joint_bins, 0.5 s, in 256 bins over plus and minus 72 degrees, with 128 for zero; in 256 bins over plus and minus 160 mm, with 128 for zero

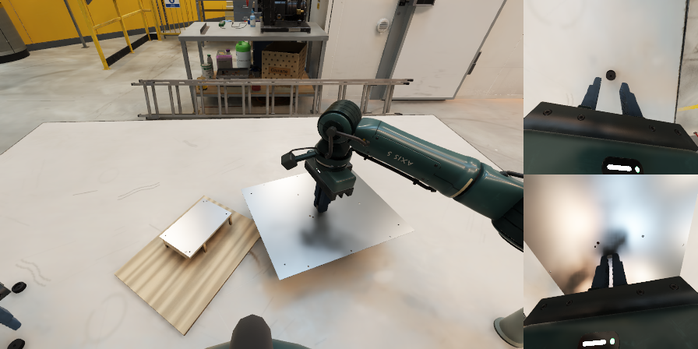R joints 68 33 -68 94 -108 101 -52, 485 -151 95, 0 0 -100, 95 31 0, 8. L joints 111 108 -125 130 -105 83 -95, 255 422 55, 0 0 -100, -87 49 0, 34. Torso joints 330. Base. Camera 114 -3 506, 76 -3 -65, -3 -100 0

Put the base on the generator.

133 100 120 119 126 128 123 0 128 128 128 128 128 128 128 80 128 128 128 128
